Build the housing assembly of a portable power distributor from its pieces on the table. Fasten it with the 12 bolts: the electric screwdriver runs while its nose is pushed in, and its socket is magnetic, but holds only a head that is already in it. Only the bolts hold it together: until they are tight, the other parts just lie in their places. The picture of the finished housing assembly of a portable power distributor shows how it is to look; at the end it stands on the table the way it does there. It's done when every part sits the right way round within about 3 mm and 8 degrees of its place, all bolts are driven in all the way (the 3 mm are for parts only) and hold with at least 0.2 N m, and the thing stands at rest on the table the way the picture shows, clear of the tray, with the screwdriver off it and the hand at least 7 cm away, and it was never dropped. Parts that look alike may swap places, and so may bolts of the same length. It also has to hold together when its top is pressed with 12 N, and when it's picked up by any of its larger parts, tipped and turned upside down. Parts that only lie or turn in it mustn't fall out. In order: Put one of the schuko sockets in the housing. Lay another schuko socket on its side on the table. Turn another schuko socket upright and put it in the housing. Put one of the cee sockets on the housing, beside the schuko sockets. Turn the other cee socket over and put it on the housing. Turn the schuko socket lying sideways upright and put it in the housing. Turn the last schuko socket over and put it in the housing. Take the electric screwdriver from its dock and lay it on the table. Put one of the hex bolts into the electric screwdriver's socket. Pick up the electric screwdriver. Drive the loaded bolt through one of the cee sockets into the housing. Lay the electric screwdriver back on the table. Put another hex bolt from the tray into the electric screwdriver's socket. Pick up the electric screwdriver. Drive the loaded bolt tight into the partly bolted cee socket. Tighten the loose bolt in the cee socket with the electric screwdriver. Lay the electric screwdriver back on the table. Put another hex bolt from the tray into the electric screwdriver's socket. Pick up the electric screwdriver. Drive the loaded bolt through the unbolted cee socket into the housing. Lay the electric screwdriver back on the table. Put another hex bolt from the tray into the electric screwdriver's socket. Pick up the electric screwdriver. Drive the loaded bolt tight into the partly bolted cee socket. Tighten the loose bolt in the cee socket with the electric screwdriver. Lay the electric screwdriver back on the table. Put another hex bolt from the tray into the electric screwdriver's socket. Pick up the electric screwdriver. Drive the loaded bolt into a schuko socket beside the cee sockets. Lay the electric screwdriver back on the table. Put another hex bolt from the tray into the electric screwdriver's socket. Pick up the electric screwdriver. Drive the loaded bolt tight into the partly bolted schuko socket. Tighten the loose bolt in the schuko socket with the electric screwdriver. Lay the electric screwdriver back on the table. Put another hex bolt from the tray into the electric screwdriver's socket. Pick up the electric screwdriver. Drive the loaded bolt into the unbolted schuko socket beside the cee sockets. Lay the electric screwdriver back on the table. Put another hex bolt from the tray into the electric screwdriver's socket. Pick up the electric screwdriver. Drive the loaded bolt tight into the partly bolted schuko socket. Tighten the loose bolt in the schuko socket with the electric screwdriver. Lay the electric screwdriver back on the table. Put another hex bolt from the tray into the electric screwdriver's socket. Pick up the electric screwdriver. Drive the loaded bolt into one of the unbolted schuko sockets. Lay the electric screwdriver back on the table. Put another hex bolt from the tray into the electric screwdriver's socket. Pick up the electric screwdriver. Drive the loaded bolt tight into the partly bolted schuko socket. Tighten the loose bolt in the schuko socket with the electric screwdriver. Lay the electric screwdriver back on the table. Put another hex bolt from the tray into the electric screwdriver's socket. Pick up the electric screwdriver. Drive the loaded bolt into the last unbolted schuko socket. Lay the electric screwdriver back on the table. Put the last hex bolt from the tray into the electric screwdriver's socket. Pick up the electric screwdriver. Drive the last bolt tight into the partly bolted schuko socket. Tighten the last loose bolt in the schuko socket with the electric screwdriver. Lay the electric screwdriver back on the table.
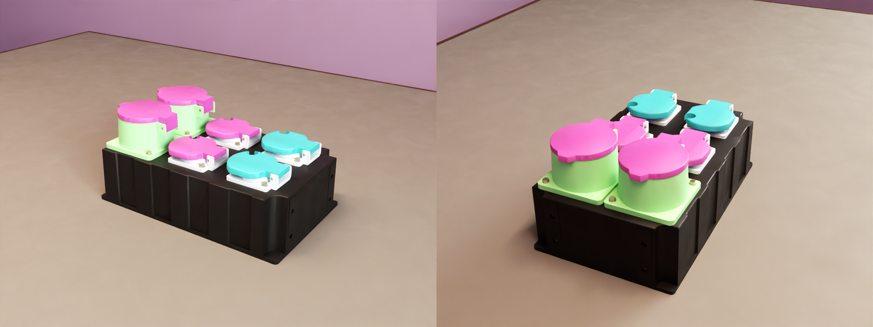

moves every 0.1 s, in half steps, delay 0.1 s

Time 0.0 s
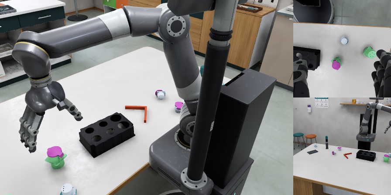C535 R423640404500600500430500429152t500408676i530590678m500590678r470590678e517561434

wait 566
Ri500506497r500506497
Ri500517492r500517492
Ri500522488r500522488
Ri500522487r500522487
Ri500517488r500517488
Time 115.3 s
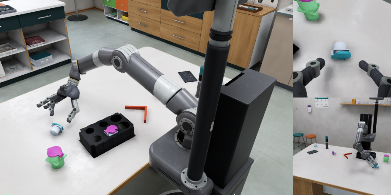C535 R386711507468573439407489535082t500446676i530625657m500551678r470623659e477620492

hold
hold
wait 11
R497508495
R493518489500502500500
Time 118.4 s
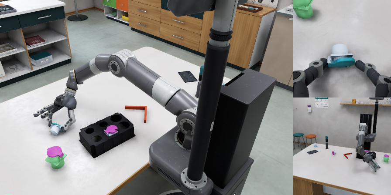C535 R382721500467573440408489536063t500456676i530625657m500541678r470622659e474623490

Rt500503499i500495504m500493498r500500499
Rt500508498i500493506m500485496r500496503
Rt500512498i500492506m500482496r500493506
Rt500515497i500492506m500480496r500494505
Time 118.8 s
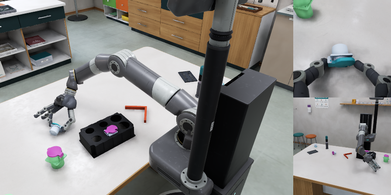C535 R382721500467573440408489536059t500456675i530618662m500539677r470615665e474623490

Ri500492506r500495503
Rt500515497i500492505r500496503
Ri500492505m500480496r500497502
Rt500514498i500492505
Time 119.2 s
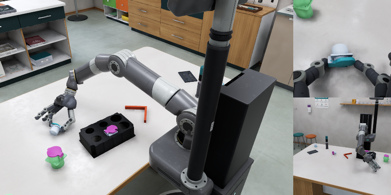C535 R382721500467573440408489536058t500458675i530610668m500539677r470608671e474623490

Ri500492505
Ri500492505r500499500
Ri500491504r500499501
Rm500479495r500497502
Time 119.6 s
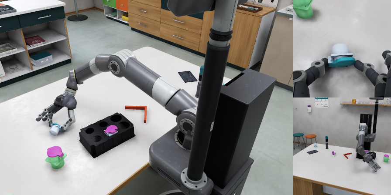C535 R382721500468573440408489536058t500458675i530600674m500539678r470607671e474623490

Ri500496502r500496502
Rr500499500
Rr500499500
Rr500497502
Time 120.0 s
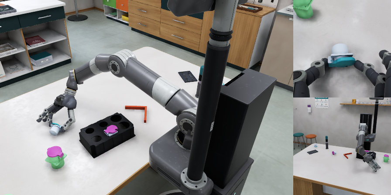C535 R382721500468573440407489536058t500458675i530595676m500539678r470604672e474623490

Rr500495503
Rr500496502
Rr500499500
Rr500499500
Rr500498501
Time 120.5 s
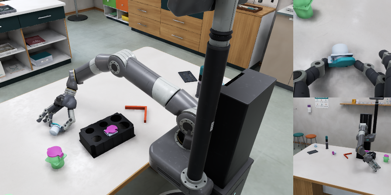C535 R382721500468573440407489536058t500458675i530595676m500539678r470600674e474623490

Rr500497501
Rr500497501
hold
Rr500498501
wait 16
R500492500
R503486500503502500500
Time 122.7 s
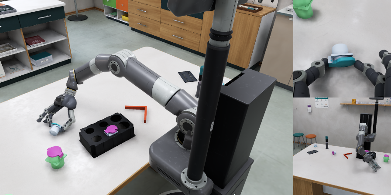C535 R382721500467573440408489536058t500458675i530595676m500539678r470595676e474623490

R509480502511506496500e502456476
R516476506516510493500t500514498m500484497
R522474508525516489500t500495502i500523486m500513505r500523486
R496506499496496502500m500516505
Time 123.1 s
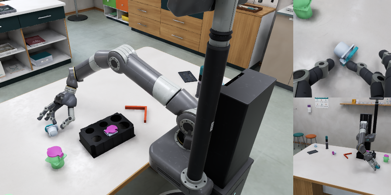C535 R384717500467577446409489540025t500471673i530595676m500519673r470595676e475615486

R484516492484488507500
R493520505i500513490r500513490
hold
Rr500506495
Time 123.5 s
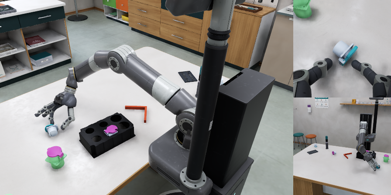C535 R383719500467576444408489539046t500464676i530619662m500534678r470618662e474617487

hold
hold
hold
Rt500494500m500506500
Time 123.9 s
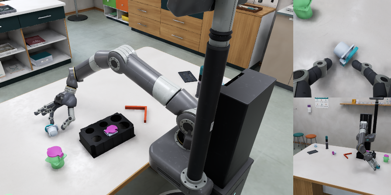C535 R383718500467576444408489539047t500464676i530624657m500534678r470624657e474617487

Rt500485500m500515500
Rt500482500m500518500
Rm500513500
hold
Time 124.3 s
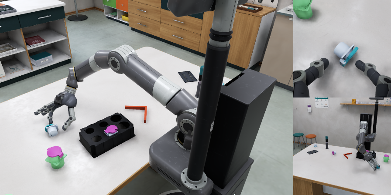C535 R383718500467576444408489539076t500450676i530624657m500549678r470624657e474617487

Rt500497500
R500498500
R500492503
R503482505
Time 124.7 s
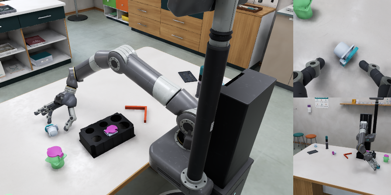C535 R383718500467576444408489539084t500446676i530624657m500552678r470624657e475617487

R506468508
R507456511
R505448512
R508448512
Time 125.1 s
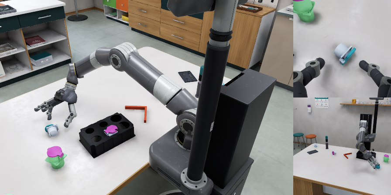C535 R384712502467576444408488539084t500445676i530624657m500552678r470624657e476613487

R510448513
R511456512
R507468511
R504482508
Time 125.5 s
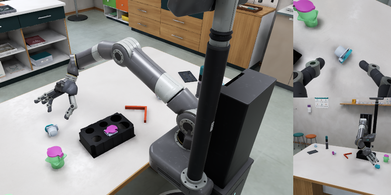C535 R386701504467576444409488539084t500445676i530624657m500552678r470624657e479608486

hold
R500498500
hold
hold
hold
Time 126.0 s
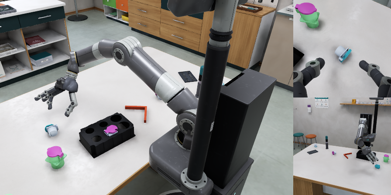C535 R386698505467576444408489539084t500445676i530624657m500552678r470624657e480608486

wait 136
R500498500
R502486501
R500474503
R502470501
R500474500
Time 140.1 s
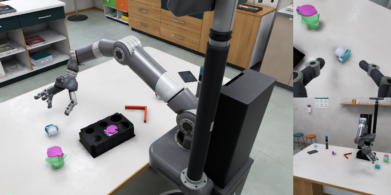C535 R386696506467576444408489539084t500445676i530624657m500552678r470624657e480606486

R501484498
hold
hold
hold
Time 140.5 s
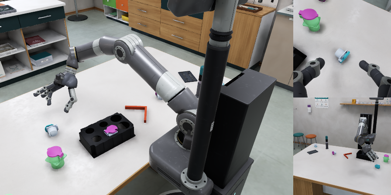C535 R387692505467576444408489539084t500445676i530624657m500552678r470624657e481605486

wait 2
B500500502
R495500493 B499500508
R488500480500496500500 B499500517
R482498462500494500500 B498500526
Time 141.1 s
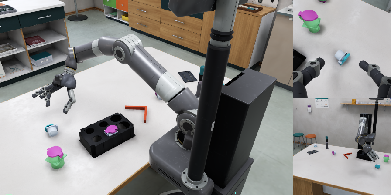C535 R385692502468576443408489537084t500445676i530624657m500552678r470624657e480605485

R482500453500492500500 B497500535
R483500452500492500500 B496500543
R484500450502492501500 B496500551
R487500453503494500500 B495500558
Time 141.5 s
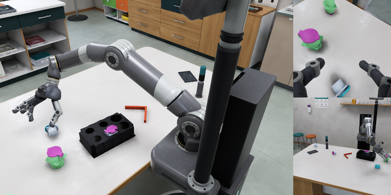C535 R375692470478576438403488520084t500445676i530624657m500552678r470624657e473605472

R490498455500494500500e488500474 B495500564
R494498461500494500500 B494500569
R495500465500494500500 B494500574
R500500469500496500500 B494500578
